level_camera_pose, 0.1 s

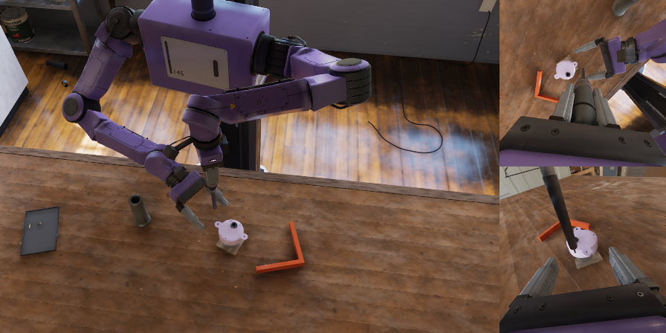R -109 1092 694, 70 39 -60, -65 0 -76, 88. L -99 907 694, 0 100 1, -30 -1 95, 31. Base. Camera 1923, 0 79 62, 100 0 0
R473773424570539440435500424088 L475727423500600501470499595031 B500500500

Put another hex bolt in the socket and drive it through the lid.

R478776419571535439435500424088 L481728421500600501442499581000
